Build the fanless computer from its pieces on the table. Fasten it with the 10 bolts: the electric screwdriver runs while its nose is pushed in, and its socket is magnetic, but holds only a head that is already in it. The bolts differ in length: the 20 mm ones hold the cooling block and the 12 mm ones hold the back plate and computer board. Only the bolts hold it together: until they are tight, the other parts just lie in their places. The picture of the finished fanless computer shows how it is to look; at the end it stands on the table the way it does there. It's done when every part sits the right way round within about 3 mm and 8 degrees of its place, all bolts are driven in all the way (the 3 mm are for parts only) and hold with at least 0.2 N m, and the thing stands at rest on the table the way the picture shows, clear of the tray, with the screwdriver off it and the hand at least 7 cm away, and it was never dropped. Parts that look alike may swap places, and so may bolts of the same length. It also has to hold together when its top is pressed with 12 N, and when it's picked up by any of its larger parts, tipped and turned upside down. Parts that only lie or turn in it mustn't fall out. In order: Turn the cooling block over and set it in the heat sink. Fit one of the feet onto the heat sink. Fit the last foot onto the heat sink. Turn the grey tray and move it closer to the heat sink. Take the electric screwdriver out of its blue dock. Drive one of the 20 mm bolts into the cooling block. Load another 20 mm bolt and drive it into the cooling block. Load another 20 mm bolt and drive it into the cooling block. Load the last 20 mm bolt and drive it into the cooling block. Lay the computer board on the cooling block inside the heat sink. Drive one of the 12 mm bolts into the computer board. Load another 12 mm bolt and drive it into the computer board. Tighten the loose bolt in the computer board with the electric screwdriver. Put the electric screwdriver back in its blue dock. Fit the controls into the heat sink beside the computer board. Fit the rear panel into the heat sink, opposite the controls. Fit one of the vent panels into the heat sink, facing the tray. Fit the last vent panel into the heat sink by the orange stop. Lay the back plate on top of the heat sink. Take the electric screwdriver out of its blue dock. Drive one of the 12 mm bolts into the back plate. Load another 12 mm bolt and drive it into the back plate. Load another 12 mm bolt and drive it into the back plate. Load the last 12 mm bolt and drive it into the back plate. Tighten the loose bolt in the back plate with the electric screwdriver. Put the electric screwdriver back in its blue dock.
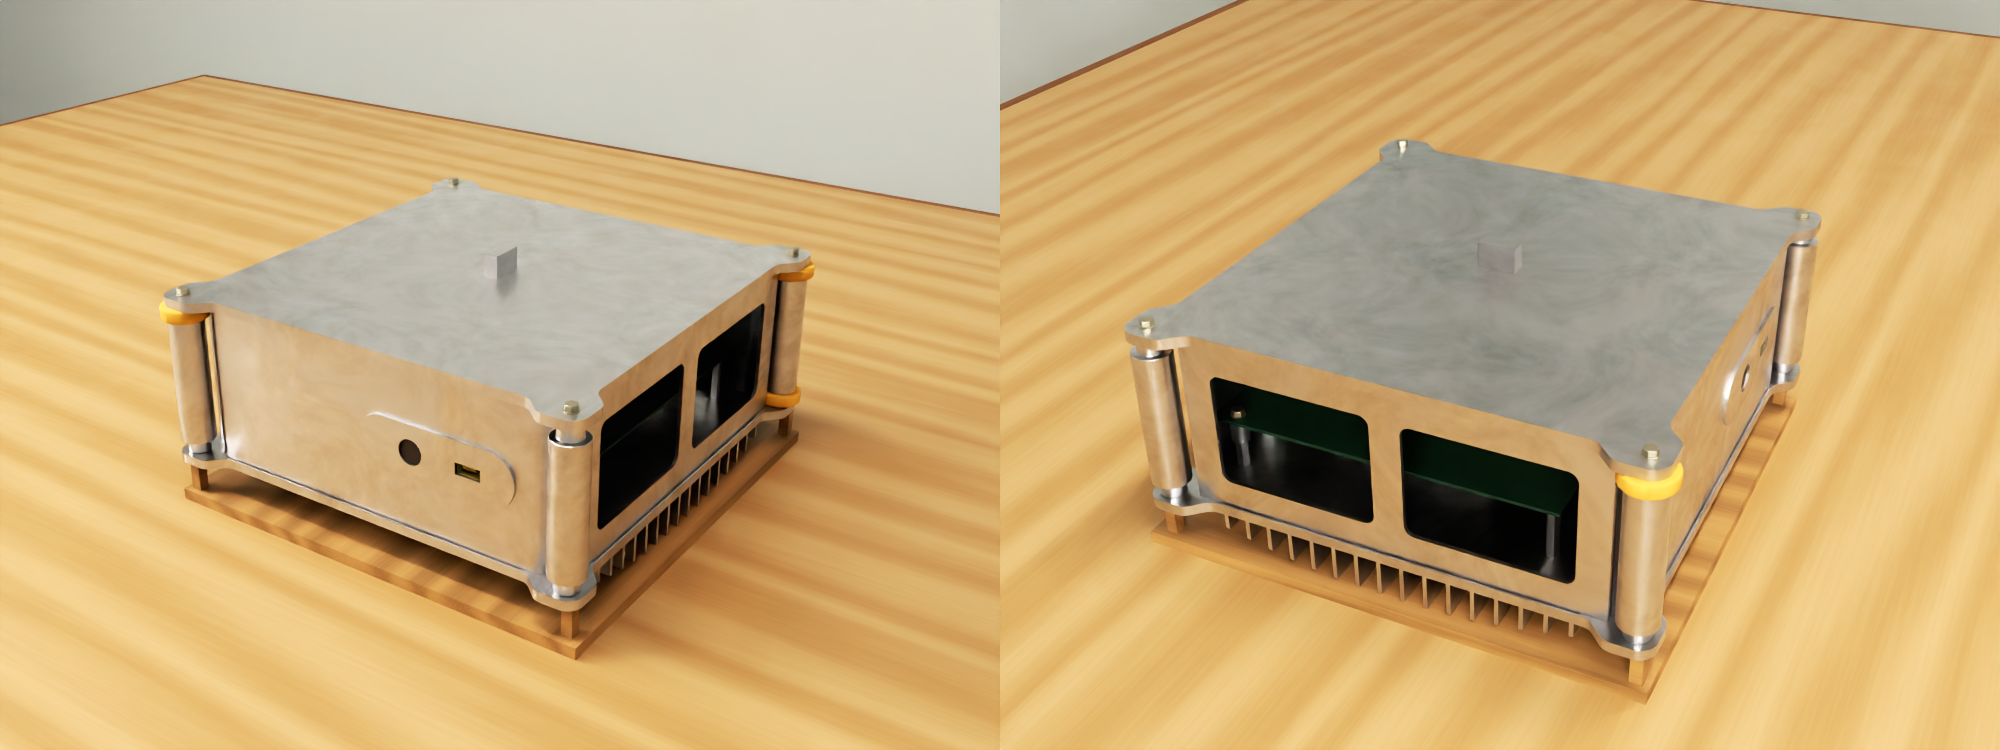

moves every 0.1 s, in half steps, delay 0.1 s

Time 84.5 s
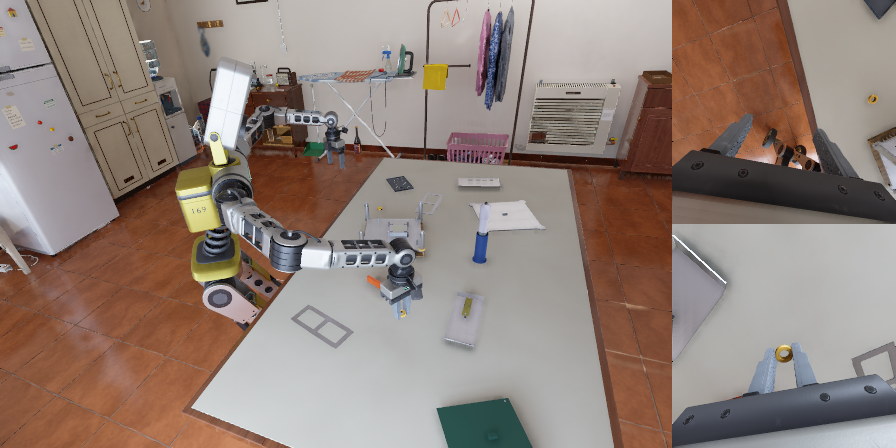C531 R529704456500600500416500446023e461631439 L485678675501600500559499419084e413613673

R448502589
R446504587
R449502583e504494504
R453500577 Le500502500
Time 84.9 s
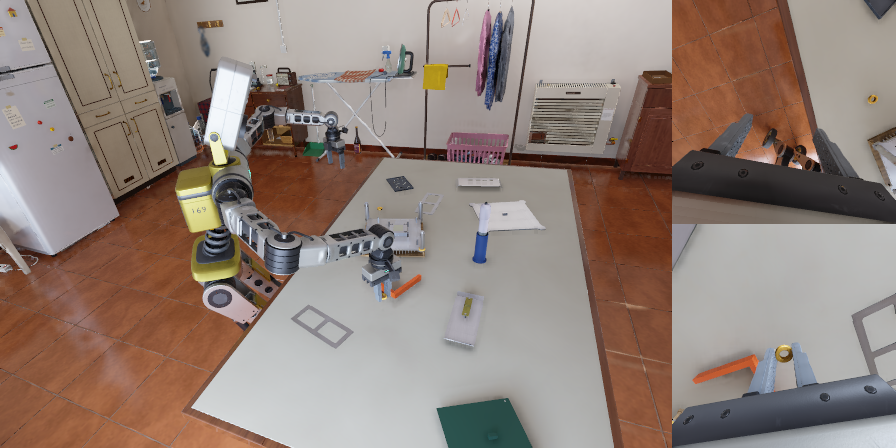C531 R518704476500600500416500446023e459631438 L486678675501600500559499419084e413613673

R465498559e511496507
R477500538
R492498519
R496502504
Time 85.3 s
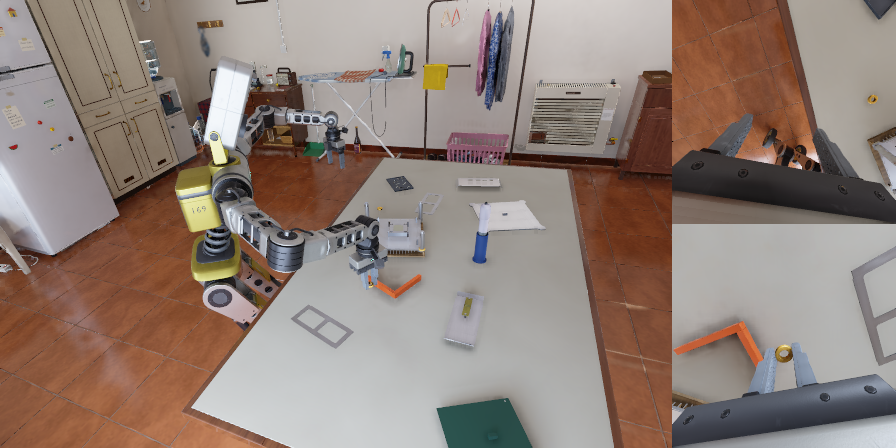C531 R510703488500600500416500446023e460630439 L486678675501600500559499419084e413612673

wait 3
R500500500
hold
R500500498 L502500500 B500500497
R495500492500502500500 L507500493500502500500 B501500488
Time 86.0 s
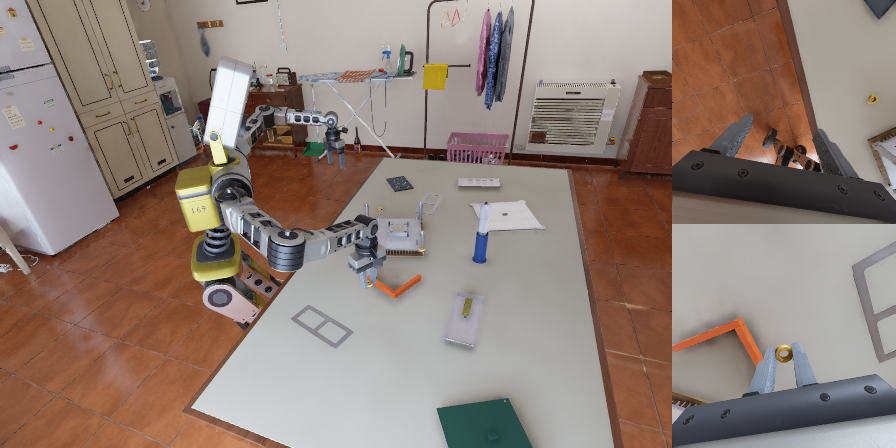C531 R509704489500600500416500446023e461630439 L486678675501600500559499419084e413612673

R488500479500506500500 L522500482500506500500 B503500476
R483500465500508500500 L537500468500508500500 B504500463
R478502458500510500500 L544500460500510500500 B505500451
R472500458500510500500 L542498458500510500500 B506500442
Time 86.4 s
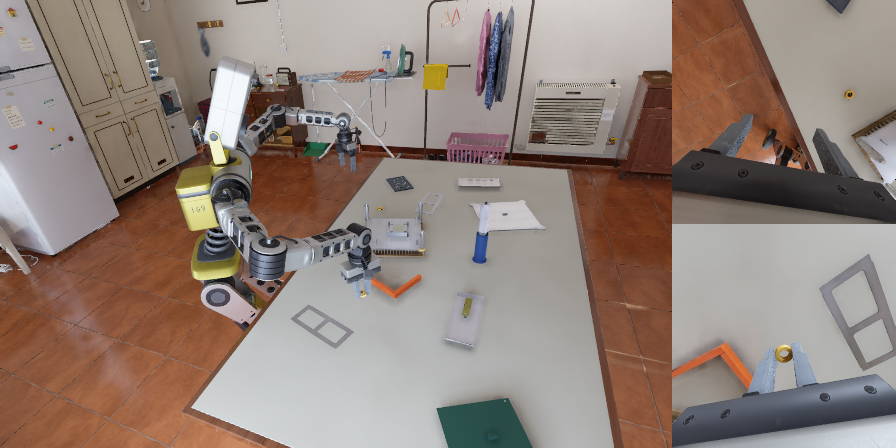C531 R502704474500600500409500458023e450630432 L502678662501600500548499413084e427612669

R471500465500510500500 L534498461500510500500 B507499434
R475500472500508502500 L527500463500508500500 B508499428
R478500476500506502500 L521500468500506500500 B508499425
R483500486500504500500 L514500479500506498500 B508500424
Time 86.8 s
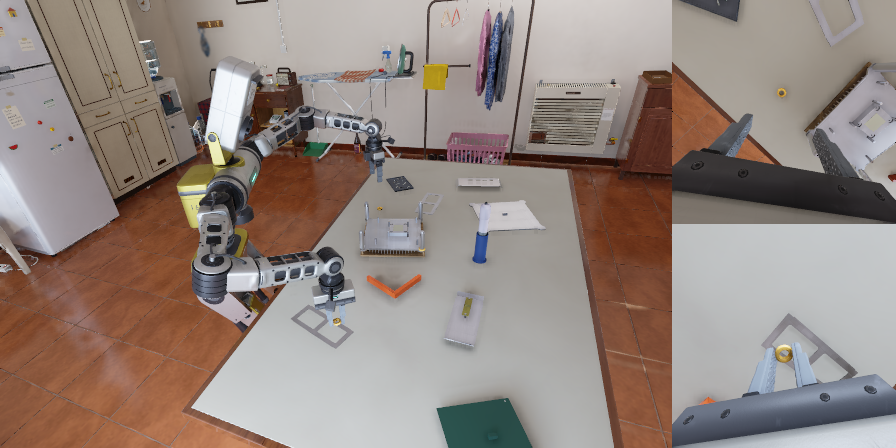C531 R481704447500600500401500484023e421630421 L532678628501600499523499403084e459612653

R489500493 L507500489 B507500424
R498500498 L502500498 B507500428
R506500503 L497500506500498500500 B507499434
R515500509500498500500 L494500519500496500500 B507499441
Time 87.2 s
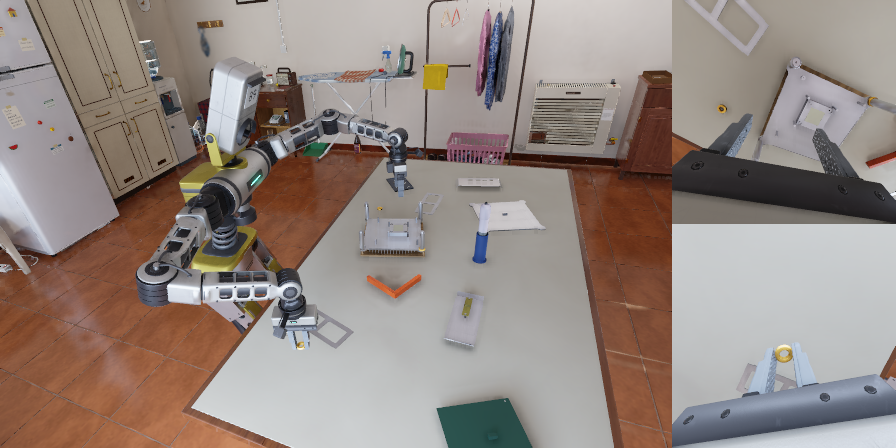C531 R457704429500600500400500507023e391630418 L550678593501600499499499400084e486613633

R523500510500494500500 L493500529500494500500 B505500450
R531500513500492500500 L490500539500492500500 B504500461
R538498519500492500500 L489500549500492500500 B503500474
R544500520500490500500 L489500557500490500500 B501500487
